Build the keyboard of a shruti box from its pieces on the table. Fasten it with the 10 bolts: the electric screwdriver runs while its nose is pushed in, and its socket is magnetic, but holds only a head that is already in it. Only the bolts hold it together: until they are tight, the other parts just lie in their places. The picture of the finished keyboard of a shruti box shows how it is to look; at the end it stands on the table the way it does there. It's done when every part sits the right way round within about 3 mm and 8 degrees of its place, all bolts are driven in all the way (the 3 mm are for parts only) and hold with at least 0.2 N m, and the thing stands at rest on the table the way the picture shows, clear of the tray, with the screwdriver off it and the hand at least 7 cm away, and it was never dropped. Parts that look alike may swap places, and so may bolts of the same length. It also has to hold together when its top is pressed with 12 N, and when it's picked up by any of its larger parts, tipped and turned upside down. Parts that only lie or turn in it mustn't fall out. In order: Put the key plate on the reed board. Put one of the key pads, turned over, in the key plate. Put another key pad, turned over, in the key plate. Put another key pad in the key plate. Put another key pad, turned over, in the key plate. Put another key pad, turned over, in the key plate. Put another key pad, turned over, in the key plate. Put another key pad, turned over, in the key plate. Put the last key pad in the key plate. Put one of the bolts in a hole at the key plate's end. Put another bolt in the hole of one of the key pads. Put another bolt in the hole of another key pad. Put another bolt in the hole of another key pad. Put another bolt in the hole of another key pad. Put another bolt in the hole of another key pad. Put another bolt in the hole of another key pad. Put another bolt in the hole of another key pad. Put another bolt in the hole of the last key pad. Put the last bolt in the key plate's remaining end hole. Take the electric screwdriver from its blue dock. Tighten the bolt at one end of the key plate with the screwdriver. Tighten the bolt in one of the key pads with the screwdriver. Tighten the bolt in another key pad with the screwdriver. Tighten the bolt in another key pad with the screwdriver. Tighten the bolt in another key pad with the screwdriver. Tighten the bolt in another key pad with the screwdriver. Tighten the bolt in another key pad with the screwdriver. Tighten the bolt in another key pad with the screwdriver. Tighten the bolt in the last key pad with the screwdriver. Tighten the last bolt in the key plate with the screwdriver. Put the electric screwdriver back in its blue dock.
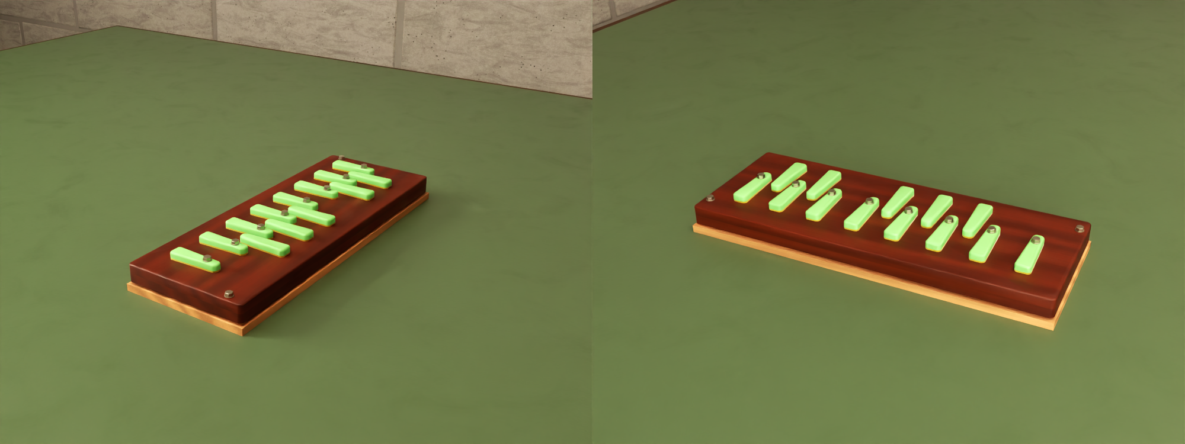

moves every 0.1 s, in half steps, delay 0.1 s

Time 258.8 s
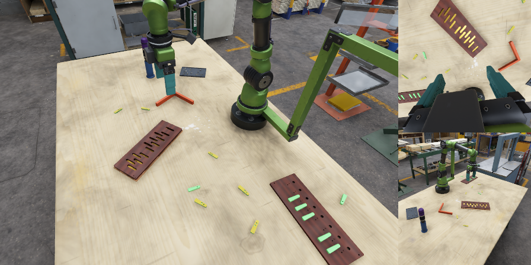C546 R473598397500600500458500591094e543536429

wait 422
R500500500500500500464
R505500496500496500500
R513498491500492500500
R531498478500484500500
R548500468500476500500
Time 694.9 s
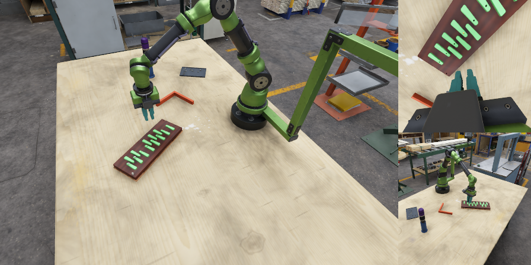C546 R450646413496600509408500462013e515547430

R529496605520506508500
R532498605519506506500
R533500604519506506500
R534500601519506506500
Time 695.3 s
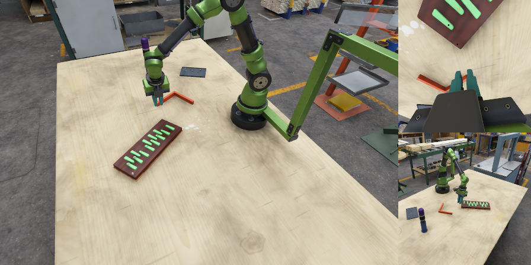C546 R457645439491596525406500466013e524542434

R537502602519506506500
R537502602519506506500
R537504599518506504500
R539504598518506504500
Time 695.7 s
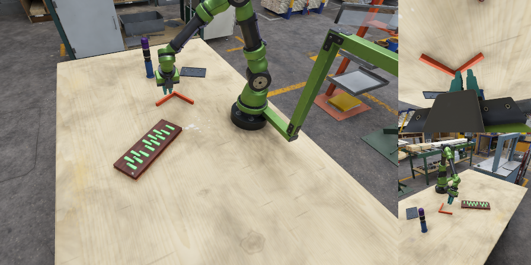C546 R465646460488592538404500470013e529540436

R543506597519506506500
R545506596521506505500
R546506595520508503500
R548508594520508503500
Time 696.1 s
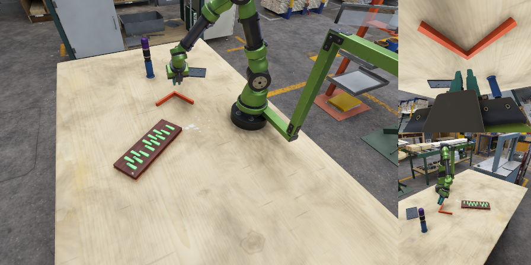C546 R474647481487585551403500475013e531539438

R551510594521506505500
R552512593522506506500
R554514592524508505500
R554518592525508504500e458520523
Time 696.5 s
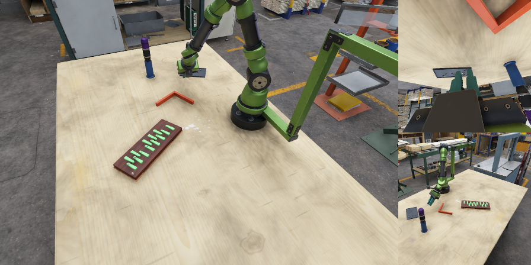C546 R483649499487578562402500479013e528540439

R552520586525508504500
R548524576525508504500
R536526560522508504500
R526526543518506504500
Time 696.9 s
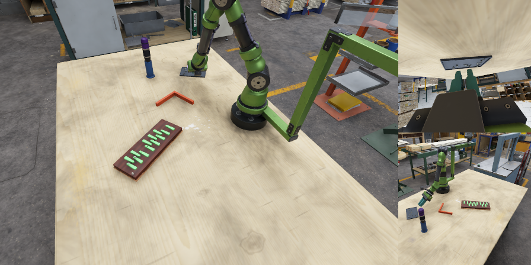C546 R495653517489565575401500485013e518546445

R515518524512502503500
R508512511
R502506503503500500500
hold
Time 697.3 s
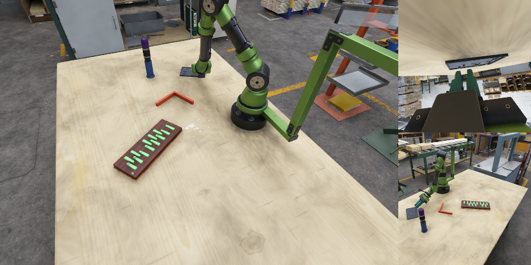C546 R499658523490558581401500488013e511552451

hold
hold
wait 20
R501500504
R499502516
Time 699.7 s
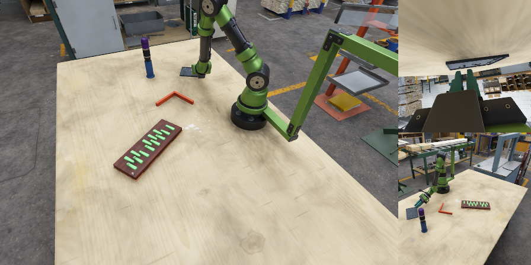C546 R499658523490557581401500488013e511552450

R497504530
R494506544
R495508548
R497510540
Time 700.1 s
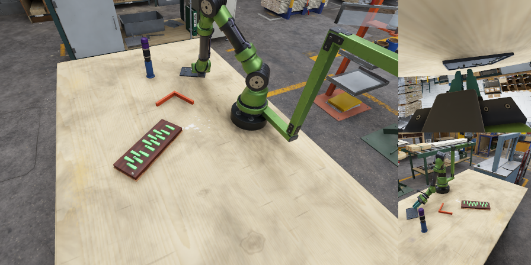C546 R498659529490558581401500488013e510553454

R496514525499500498500
R497514512
R499512506
R501508502
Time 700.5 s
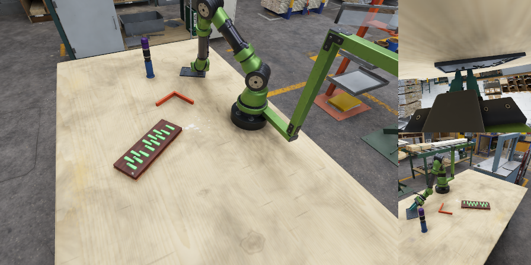C546 R497662535490558581401500488013e508557458

R500506500501500502487
hold
hold
hold
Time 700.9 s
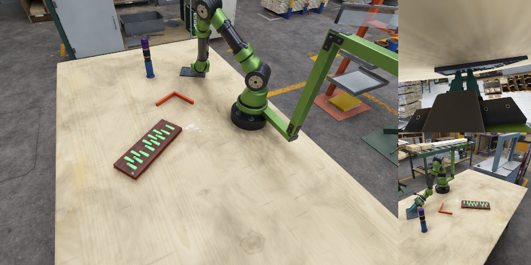C546 R497663535490557581401500488006e507558459

hold
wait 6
Re505498506
hold
hold
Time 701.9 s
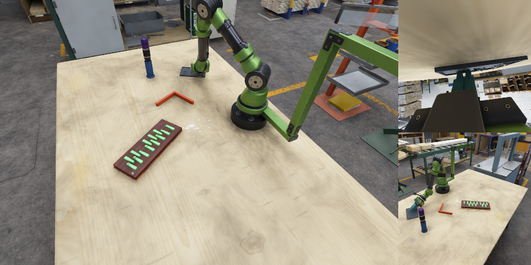C546 R497663535490558581401500488006e508557459

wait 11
R500498500
R499494498
R497484492499500498500
R491472484496498498500
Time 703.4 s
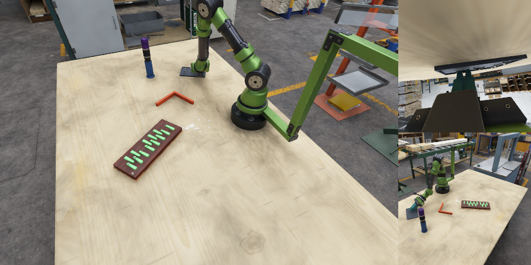C546 R497661534490558581401500488006e509556458

R482460468490496497500
R473454453486494498500
R462458434483492497500
R455464421483492497500
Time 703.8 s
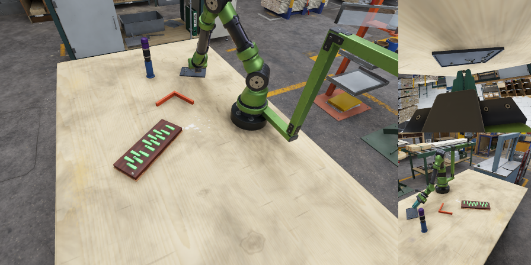C546 R493653527488564576401500485006e515549451

R454472412483494497500
R454480410483494497500
R453486408483494497500
R453488408485494496500
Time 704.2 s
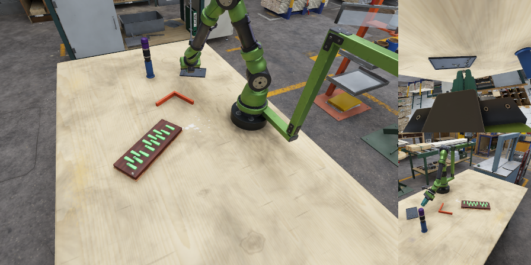C546 R483648508486573567402500479006e523543439

R456490408485494496500
R458492407485494496500
R458494407486494495500
R458496404486494495500
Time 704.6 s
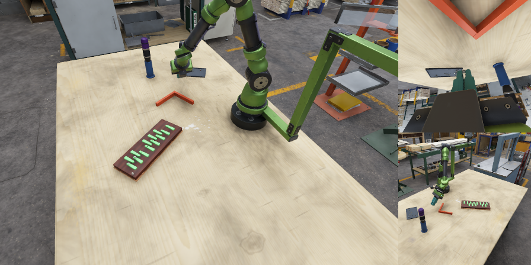C546 R472645486485580557403500474006e529540435

R460496403488494497500
R461498402488494497500
R463500401488494497500
R466500401486494495500
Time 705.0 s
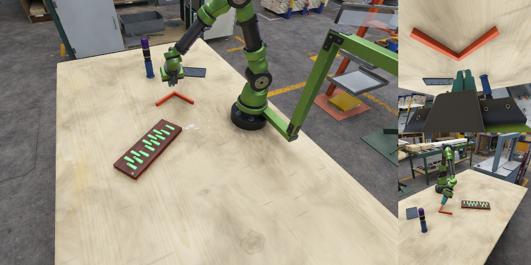C546 R464645465485586549405501470006e528540432

R468500402486494495500
R470502401488494497500
R471502402488494497500
R473502401488494497500
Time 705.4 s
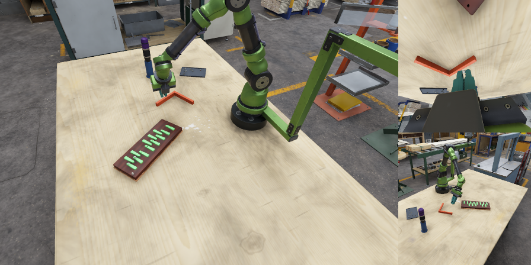C546 R458645444486590541406501466006e524542428

R474502400486494495500
R479504399486494495500
R480504401486494495500
R480504401486494495500
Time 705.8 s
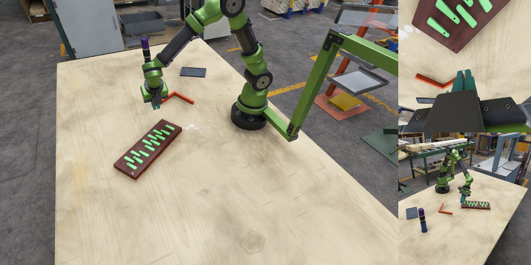C546 R453645425487594533408501462006e521544425

R480508401486494495500
R483512401485494493500
R483514401485492493500
R483516401484492495500
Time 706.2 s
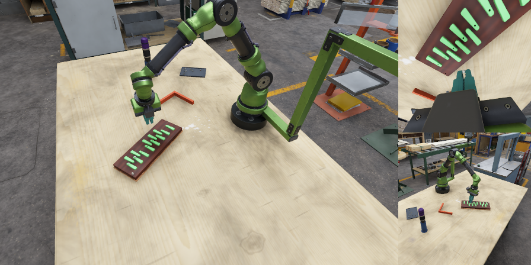C546 R450647404491597522409501458006e515549420

R485518407483492493500
R486520416483492493500
R488524429485494493500
R490524445488494494500
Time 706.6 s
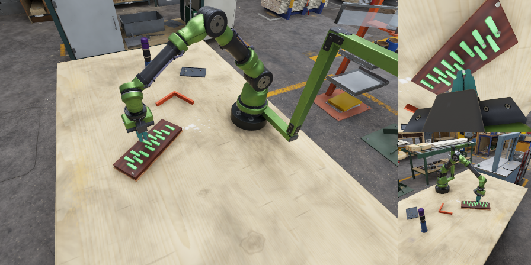C546 R446651385495599511412501453006e508556415

R494518467492496496500
R497512485
R498506494497500500500
hold
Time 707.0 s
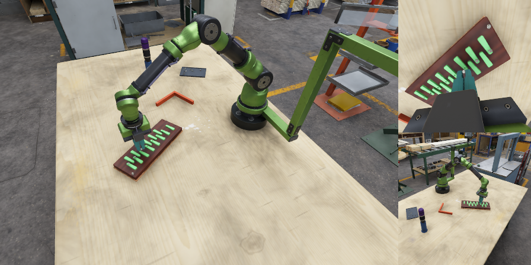C546 R445655378498600506413501451006e504560413

R500500500
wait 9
R500502500
R500504500
R500506500501500502500
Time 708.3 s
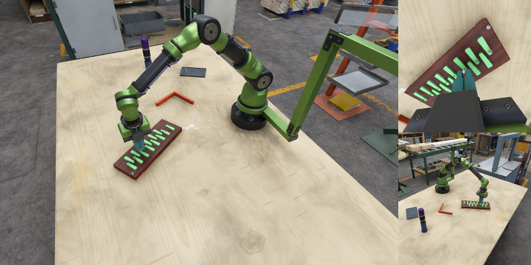C546 R445655378498600505413501451006e503561413

R499506498
R499506498498498501500
R500504500496500498500
R501504502495500496500
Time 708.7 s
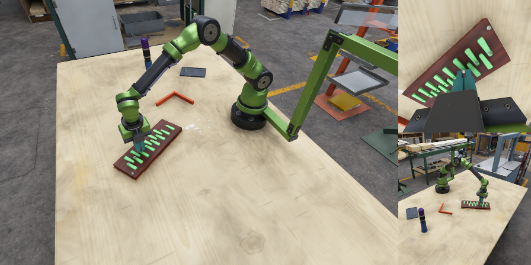C546 R445656378497600505413500450006e503561413

R500502500492500496500
R498502501488500494500
R500502500484500492500
R498504501482500488500
